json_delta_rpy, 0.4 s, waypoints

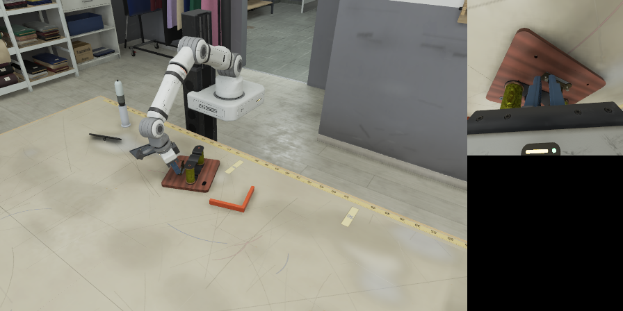R 251 -595 41, 11 32 -94, -91 42 4, 12. Base. Camera 1087 -1347 844, -50 67 -55, 80 60 0

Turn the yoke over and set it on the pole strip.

{"arm": {"position": {"x": 8.3, "y": 3.0, "z": 66.7}, "rotation": {"roll": -0.1, "pitch": 1.8, "yaw": 2.3}}, "base": {"forward": -0.1, "left": 0.0, "turn_left": 0.0}}
